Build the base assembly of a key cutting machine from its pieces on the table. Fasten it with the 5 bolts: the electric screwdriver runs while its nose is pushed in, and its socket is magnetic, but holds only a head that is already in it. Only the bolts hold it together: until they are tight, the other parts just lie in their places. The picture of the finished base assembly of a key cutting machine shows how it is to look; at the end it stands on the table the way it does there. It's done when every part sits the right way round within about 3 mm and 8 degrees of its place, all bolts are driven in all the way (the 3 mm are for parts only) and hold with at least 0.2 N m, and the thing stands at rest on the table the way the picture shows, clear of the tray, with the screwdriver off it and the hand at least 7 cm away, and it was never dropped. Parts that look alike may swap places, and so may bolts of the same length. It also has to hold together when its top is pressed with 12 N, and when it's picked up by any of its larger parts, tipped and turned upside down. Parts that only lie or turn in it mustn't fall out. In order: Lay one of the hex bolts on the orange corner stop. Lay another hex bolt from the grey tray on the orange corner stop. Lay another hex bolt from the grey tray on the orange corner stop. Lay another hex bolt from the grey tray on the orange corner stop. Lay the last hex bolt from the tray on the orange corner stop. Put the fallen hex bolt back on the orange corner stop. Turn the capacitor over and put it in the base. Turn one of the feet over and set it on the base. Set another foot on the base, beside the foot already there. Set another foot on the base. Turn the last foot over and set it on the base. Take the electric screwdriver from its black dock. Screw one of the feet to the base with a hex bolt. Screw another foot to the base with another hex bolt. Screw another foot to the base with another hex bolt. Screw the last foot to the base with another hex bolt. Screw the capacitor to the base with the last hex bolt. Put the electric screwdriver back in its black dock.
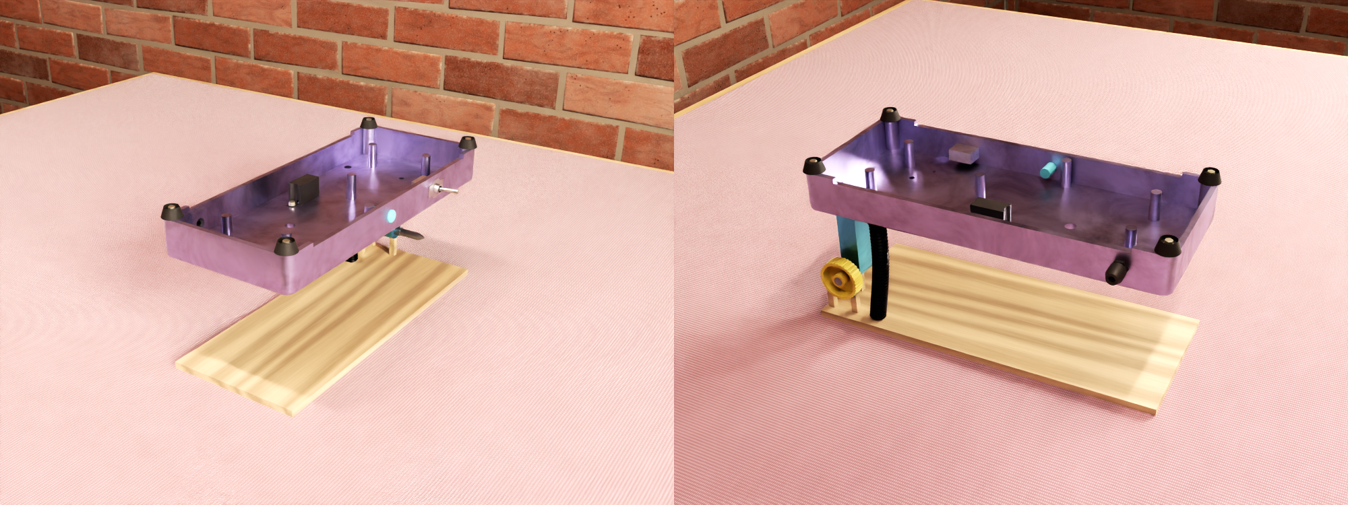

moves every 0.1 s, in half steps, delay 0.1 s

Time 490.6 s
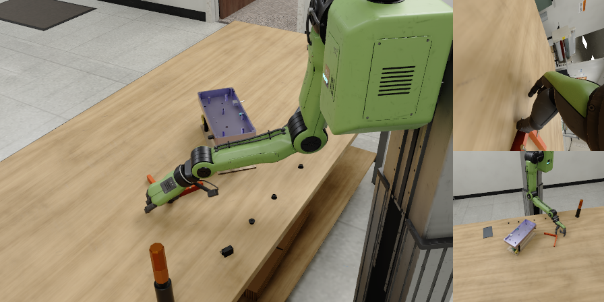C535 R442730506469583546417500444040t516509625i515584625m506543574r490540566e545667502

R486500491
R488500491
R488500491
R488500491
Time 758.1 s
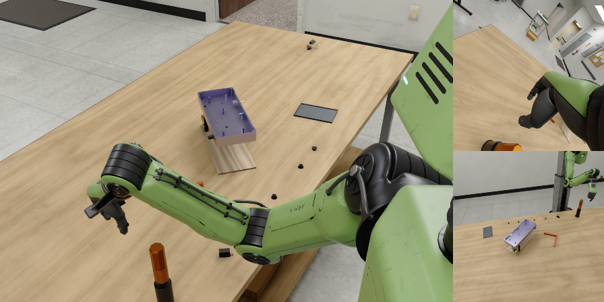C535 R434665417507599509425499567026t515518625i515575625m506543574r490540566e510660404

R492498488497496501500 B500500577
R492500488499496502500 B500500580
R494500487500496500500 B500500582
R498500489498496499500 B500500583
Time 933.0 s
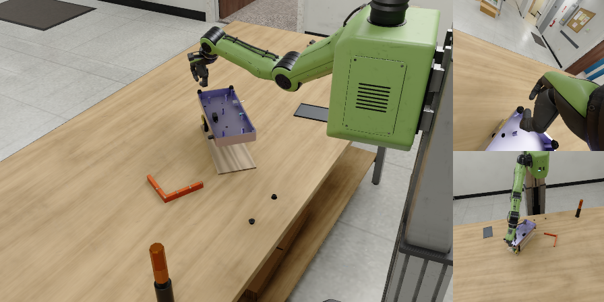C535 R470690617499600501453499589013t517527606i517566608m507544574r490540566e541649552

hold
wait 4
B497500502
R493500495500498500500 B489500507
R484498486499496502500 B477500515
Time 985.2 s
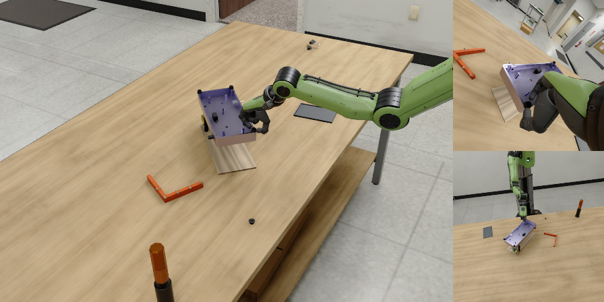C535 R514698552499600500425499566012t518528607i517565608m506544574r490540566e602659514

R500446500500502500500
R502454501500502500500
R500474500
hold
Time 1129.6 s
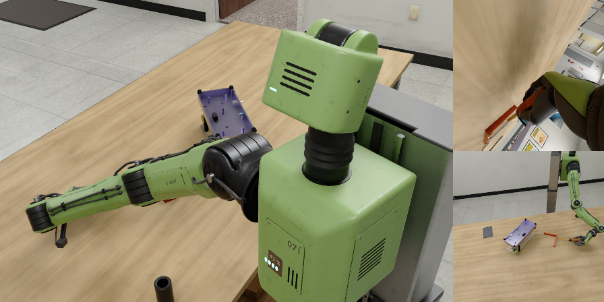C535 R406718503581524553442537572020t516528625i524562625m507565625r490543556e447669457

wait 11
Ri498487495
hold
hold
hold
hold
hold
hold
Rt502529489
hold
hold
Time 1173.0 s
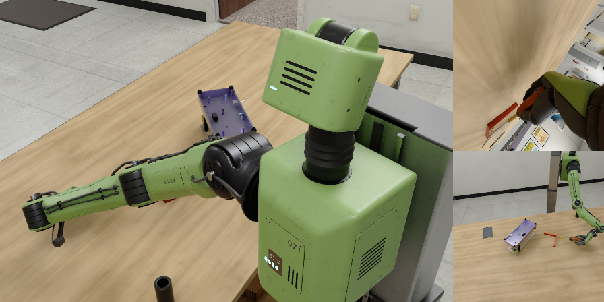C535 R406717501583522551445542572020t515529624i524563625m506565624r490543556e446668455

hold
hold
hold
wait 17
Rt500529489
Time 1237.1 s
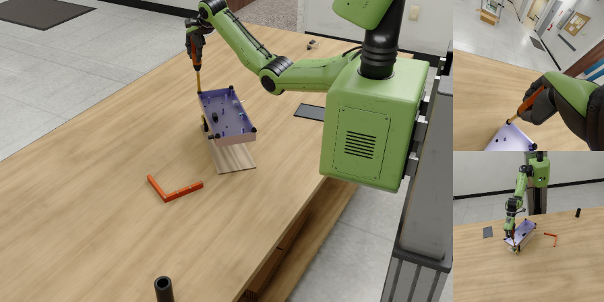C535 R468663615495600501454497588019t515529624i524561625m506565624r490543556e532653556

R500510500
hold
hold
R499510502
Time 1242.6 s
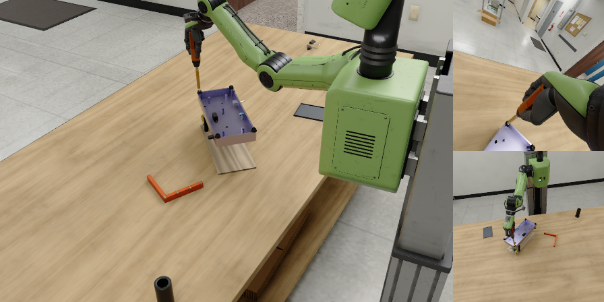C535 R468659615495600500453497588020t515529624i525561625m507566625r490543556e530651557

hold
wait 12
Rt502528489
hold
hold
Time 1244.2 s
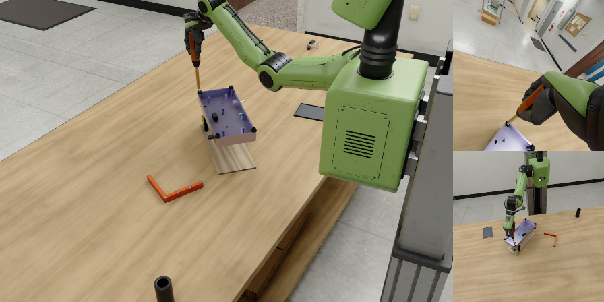C535 R468659615495600500453497588020t516529624i525562625m507566625r490543556e530651557

hold
hold
hold
hold
hold
hold
hold
Rt503528489
hold
hold
Rm499484492
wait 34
Rm499483492
hold
hold
hold
hold
hold
hold
hold
hold
hold
hold
hold
hold
hold
hold
hold
hold
hold
hold
hold
hold
hold
hold
Rt503528490
hold
hold
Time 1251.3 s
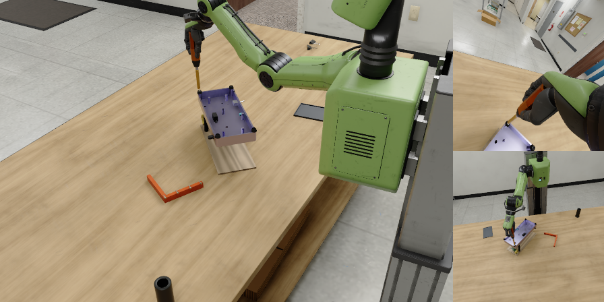C535 R468659615495600500453497588020t516529624i525561625m507566625r490543556e530651557

hold
hold
hold
hold
hold
hold
hold
hold
hold
hold
hold
hold
hold
hold
hold
hold
hold
hold
hold
hold
hold
hold
hold
hold
hold
hold
hold
hold
hold
Rt502528489
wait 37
R502496501
R504486512
R507476522500502500500
R510470529
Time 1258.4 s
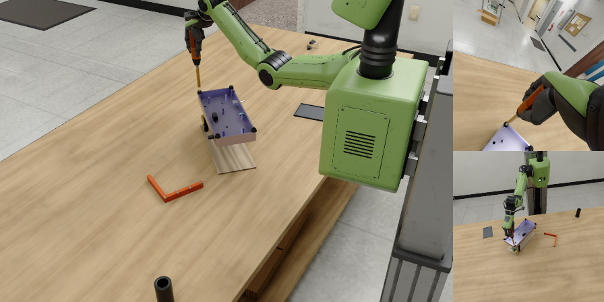C535 R468658617495600500453497588020t516529624i525561625m507566625r490543556e530649557

R512468532
R512470530
R512476524
R508486512
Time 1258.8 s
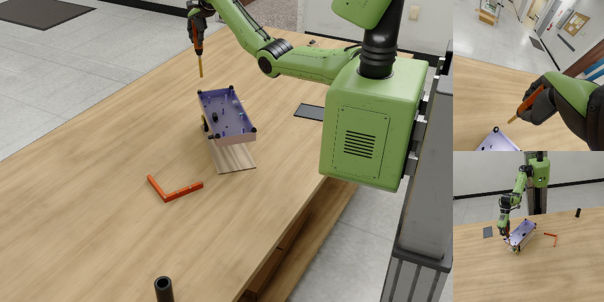C535 R470652624495600500454498589020t516529624i525561625m507566625r490543556e530641560

hold
R501496498500500500500
hold
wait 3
R501498498
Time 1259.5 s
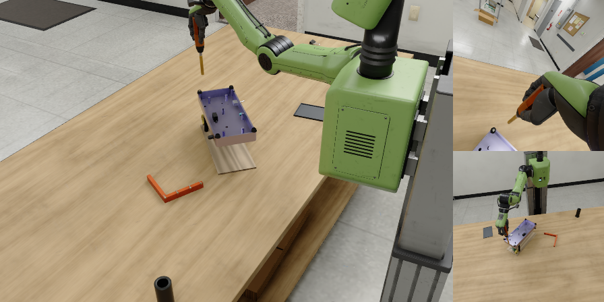C535 R471651625495600500454498589020t516529624i525561625m507566625r490543556e530639561

B499500502
R494498493 B497500507
R484498486499496502500 B493500515
R472496477499494502500 B490500523
R468496471501492503500 B486500530
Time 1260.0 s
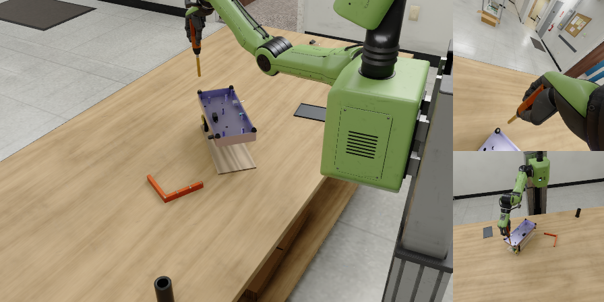C535 R467651621495600499451498587020t516529624i525561625m507566625r490543556e529639558

R466496470501492503500 B483499538
R467498468499492502500 B480499545
R469496467499492502500 B477499550
R474498471499494502500 B474499555
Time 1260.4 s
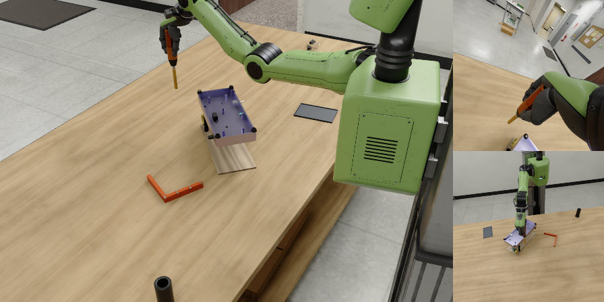C535 R448651597493600498437497577020t516529624i525561625m507566625r490543556e520639546

R478496473499494502500 B472498562
R480496469499494502500 B470498567
R480498467497494501500 B468498570
R488498476498494499500 B466498574
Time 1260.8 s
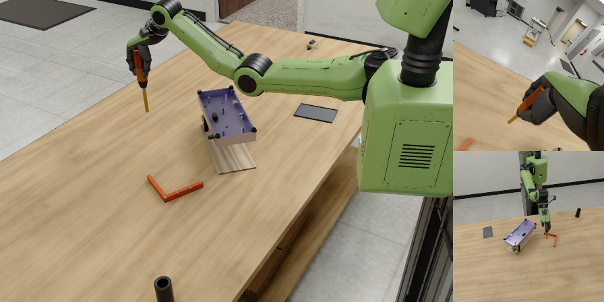C535 R429652559493600495420497560020t516529624i525561625m507566625r490543556e512638525

R491494479 B464497577
R492496480499496502500 B463497580
R497496480499496502500 B463497581
R500496489 B463497580
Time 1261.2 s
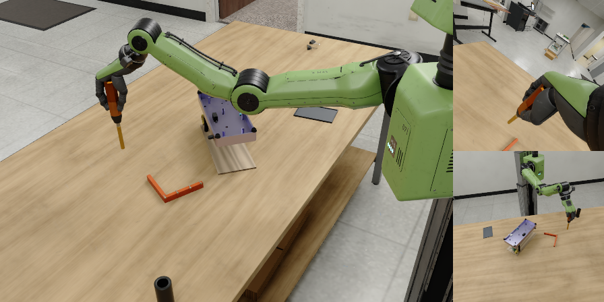C535 R421652510495600492407498536019t516529624i524561625m507566624r490543556e510637499

R500498496 B462497581
Rt503528490 B463497580
B464497579
R501498503 B464497577
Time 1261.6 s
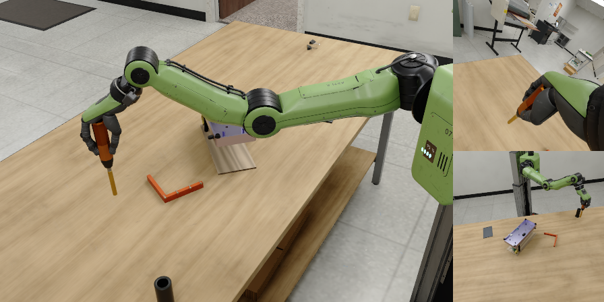C535 R426652462497600491401498511019t516529624i524561625m507566624r490543556e516637474

R498498510500502500500 B465497574
R498498516 B467497571
R499496521502502501500 B470498566
R497498525502504501500 B472498561
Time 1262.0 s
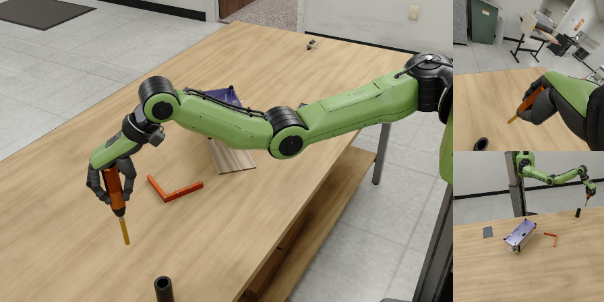C535 R442651422499600491401498488019t516529624i524561625m507565624r490543556e526637455

R493498530500506500500 B473498557
R494496528500506500500 B476498551
R492496533502506501500 B479499544
R487498536502506501500 B483499538
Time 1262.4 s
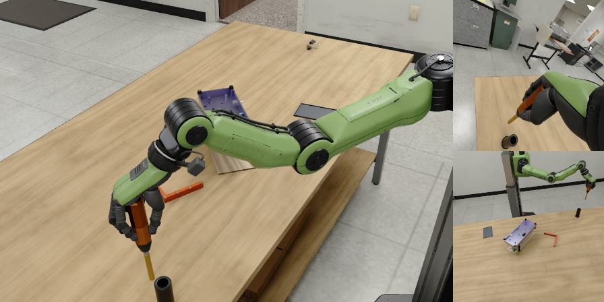C535 R458651400500600492403498475019t516529624i524561625m507565624r490543556e536638444

R483498539502508501500 B486499532
R485498535502506501500 B489499526
R486498537502506501500 B492499518
R485496539502508501500 B496499510
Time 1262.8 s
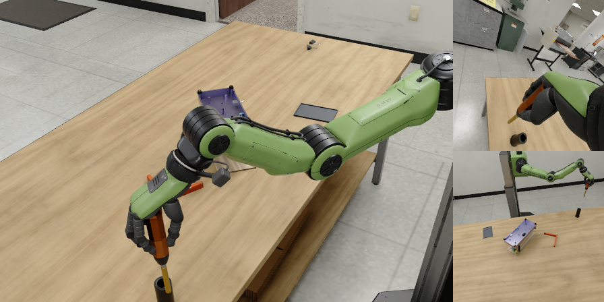C535 R466651393499600493405497470019t516529624i524561625m507565624r490543556e540639441

R484496543502508501500
R483498539502508501500
R491498524
R498496512502502501500
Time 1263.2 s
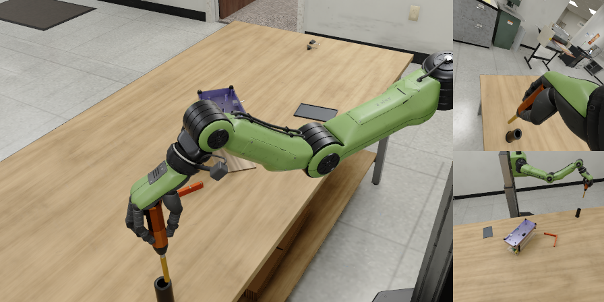C535 R464651400499600495403497474019t516529624i524561625m507565624r490543556e540640444

R502496505
R501498503
R499498504
hold
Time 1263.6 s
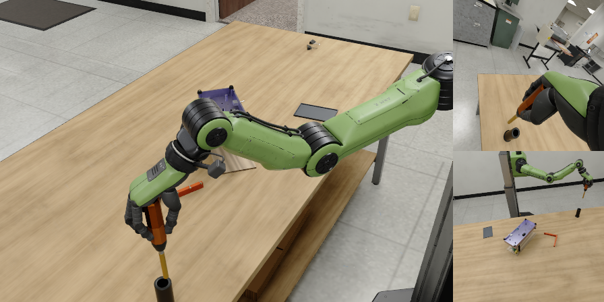C535 R463651401498600495403497475019t516529624i524561625m507565624r490543556e539640445

R501496503500502500500
Rm499483491
R503498499500500500500 B500500500
R501498498
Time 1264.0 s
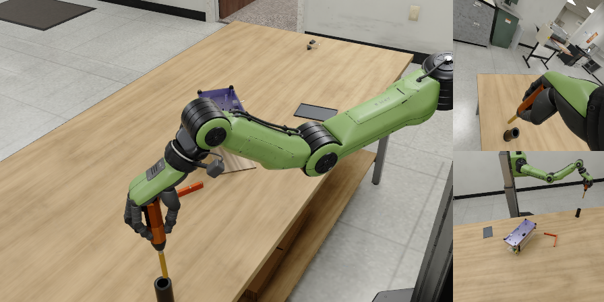C535 R463651402498600495403497475019t516529624i524561625m507565624r490543556e539640445

hold
R501498503502498501500
R501506513506496502500
R503516527512494502500
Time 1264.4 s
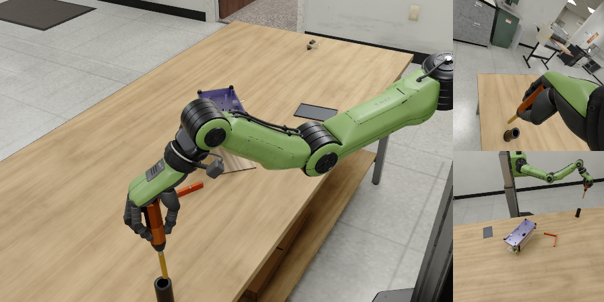C535 R463651401499600496403497475019t516529624i524561625m507565624r490543556e539640445

R502528541517492500500
R502536552523490500500
R505542562528486500500
R507546567530486500500
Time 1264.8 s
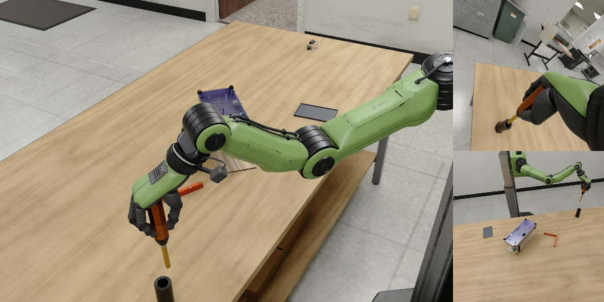C535 R463657410497600508405500469019t516529624i524561625m507565624r490543556e539645449

R511546568530484500500t502528489
R514544567530484499500
R516538566531484497500
R519536565531484497500
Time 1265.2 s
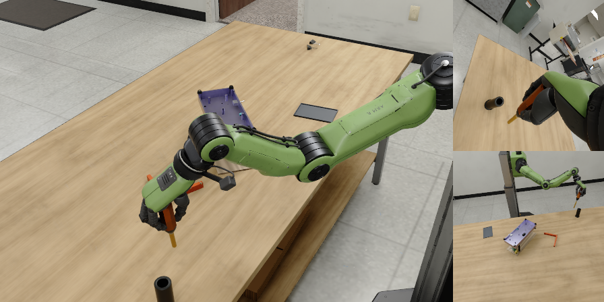C535 R465667426495595530409508458019t516529624i524561625m507565624r490543556e539654458

R521538559530484499500
R523540558529484496500
R521540557530484494500
R520540556529482496500
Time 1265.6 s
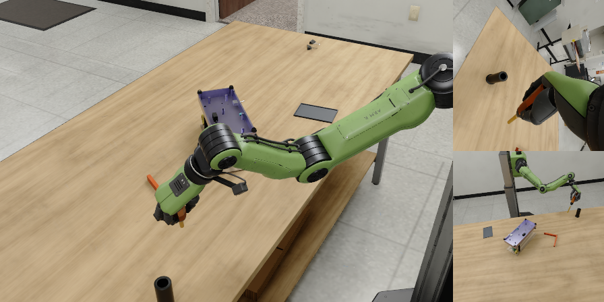C535 R469676440492586550416521451019t516529624i525561625m507565624r490543556e541663467

R520542554529482496500
R522546555530482494500
R523548553530482494500
R523548553528482493500
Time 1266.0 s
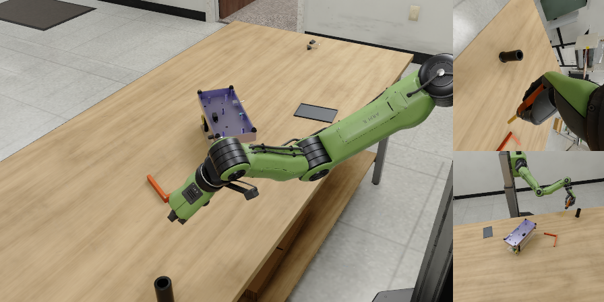C535 R473685453486573567424536446019t516529624i525561625m507565624r490543556e545670477

R521548553528482493500
R524548551528482493500
R525548552527482491500
R527546553527482491500i497486495
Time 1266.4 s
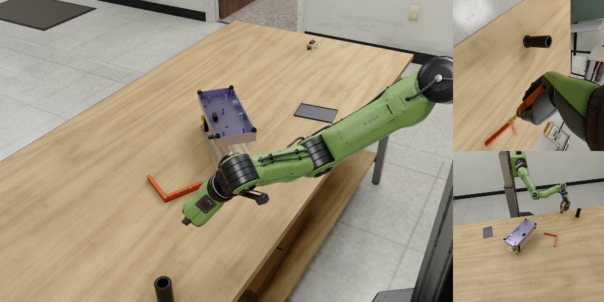C535 R477696465479558579434551445019t516529624i525561625m507565624r490543556e550676488

R530546552527482491500
R532546550527480491500m498483492
R533544549525480490500
R534542547525480490500
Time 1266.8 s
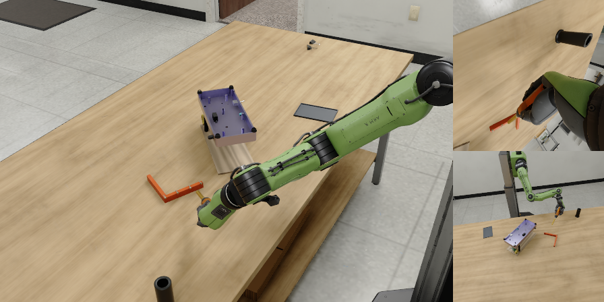C535 R483705477470543585446566448019t516529624i525561625m507565624r490543556e556680500

R530536545523482489500
R529532543521482489500
R525526535519484490500
R523522530516486491500
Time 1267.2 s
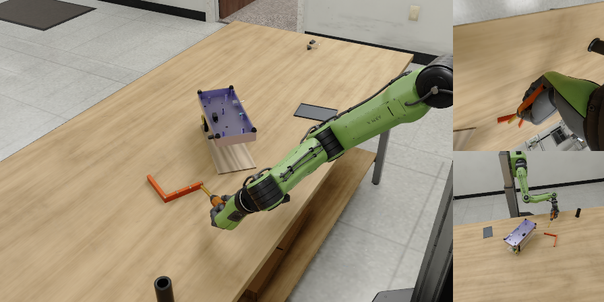C535 R489713487460530587459579454019t516529624i524562625m506565624r490543556e561681510

R521516525513490494500
R516512519510492495500
R509506510506494496500
hold
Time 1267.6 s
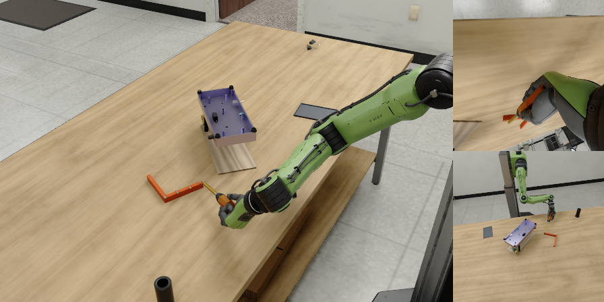C535 R493717493454524586466585459019t516529624i524562625m506565624r490543556e565680516

hold
Rt501527490
R502500501
hold
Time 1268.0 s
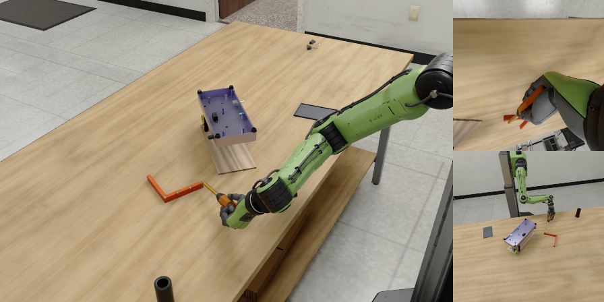C535 R493718493453523585468586460019t516529624i524562625m506565624r490543556e565680517

hold
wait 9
Rt500527490
hold
hold
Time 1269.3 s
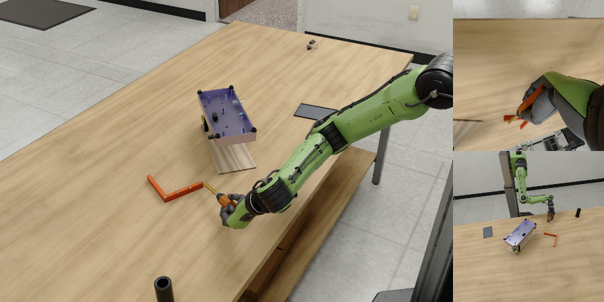C535 R493718494453523585468586460019t516529624i524561625m506565624r490543556e565680517

hold
hold
hold
hold
hold
hold
hold
hold
hold
hold
hold
hold
hold
hold
hold
hold
Rt502527490
hold
hold
hold
hold
hold
hold
hold
hold
hold
hold
hold
hold
hold
hold
hold
hold
hold
hold
Rt501527490
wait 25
Ri496485495
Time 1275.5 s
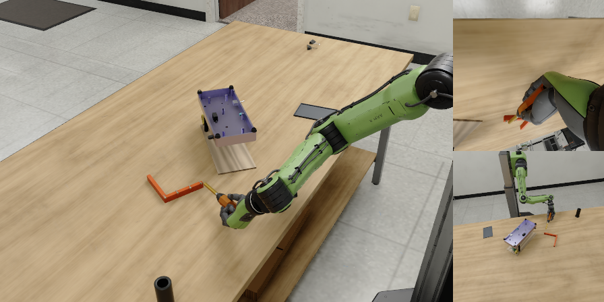C535 R493718494453523585468586460019t515529624i524561625m506565624r490543556e565680517

hold
Ri497485494
Ri498485494
hold
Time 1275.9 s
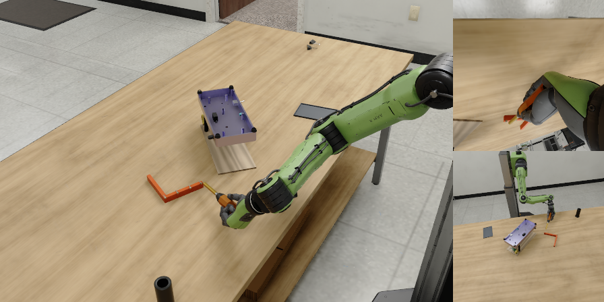C535 R493718494453523585468586460019t515529624i523562625m506565624r490543556e565680517

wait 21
Rt501527490
hold
hold
hold
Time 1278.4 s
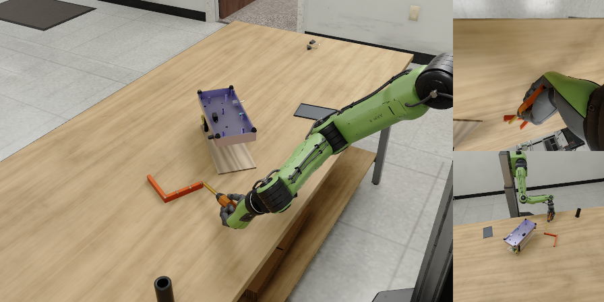C535 R493718494453523585468586460019t515529624i523561625m506565624r490543556e565680517

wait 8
R500498500499500502500
R499504508496500505500
R496512516494500511500
R495514519491500512500
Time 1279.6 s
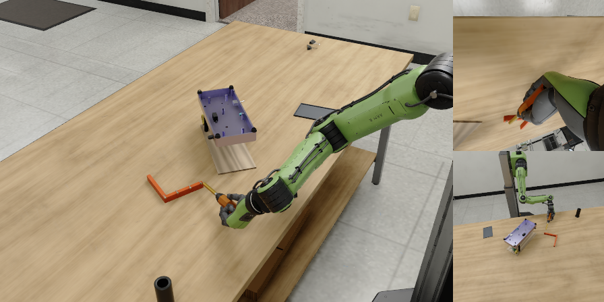C535 R493719495453523585466584458019t514529624i523561625m506565624r490543556e565680518

R494512517492500510500
R495508513495500507500
R496504511
R498500506499500502500
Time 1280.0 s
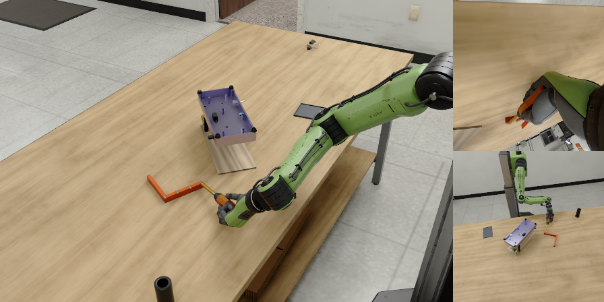C535 R491721498451524584460580454019t515529624i523561625m506565624r490543556e566677523

hold
R501498498
hold
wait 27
R500498500497502503500
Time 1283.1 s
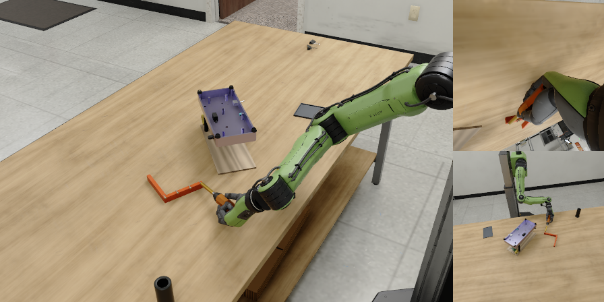C535 R491722499451524584460579454019t515529624i523561625m506565624r490543556e566676523

R499498502493504506500
R497498503493502508500
R497498503
R499498502
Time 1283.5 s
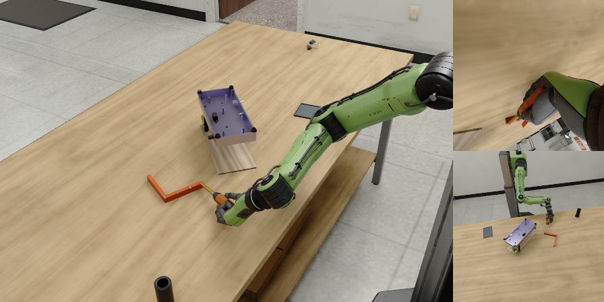C535 R491722499451525584456576452019t515529624i523561625m506565624r490543556e566675524

hold
R500500500
hold
hold
R500500500
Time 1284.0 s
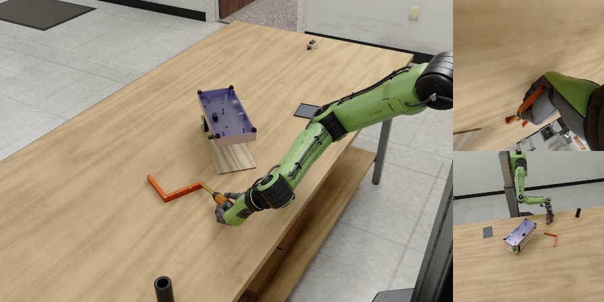C535 R490722500451525584456576452019t515529624i523561625m506565624r490543556e566675525

R502500501
R502500501
hold
R500498500500502500500
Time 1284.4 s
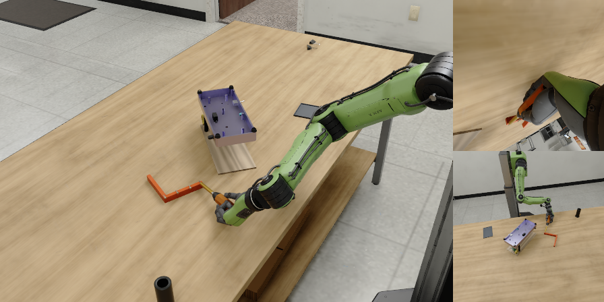C535 R491722500451525584456576452019t515529624i523561625m506565624r490543556e566675525

hold
hold
hold
hold
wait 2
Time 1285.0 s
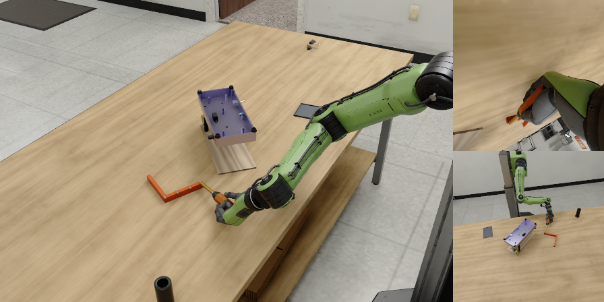C535 R490722500452525584456576452019t514529624i523561625m506565624r490543556e566675525

hold
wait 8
Rm500484492
hold
hold
